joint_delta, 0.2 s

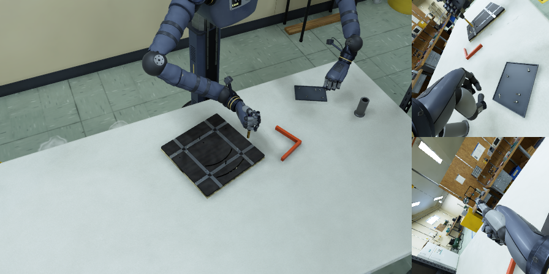R joints 55 62 -98 108 129 63 40, 593 -277 238, 81 58 7, 58 -82 -3, 0, tips 65 96 80, 22 34 64, 5 30 59, -12 27 53, -28 40 71. L joints 70 46 -95 80 -66 45 114, 550 186 80, 5 0 -100, -14 99 -1, 0, tips 18 -36 107, 19 -59 108, 7 -43 74, -9 -40 66, -21 -39 59. Torso joints 736. Base. Camera 1246 -1119 1369, -49 41 -77, 64 77 0

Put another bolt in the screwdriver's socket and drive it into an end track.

R489534507475489510516500t499500500i500500499m500502500r501501498l500500497 L500489494480502494539501t500500500i500500500m500500500r500500500l500500500 T502
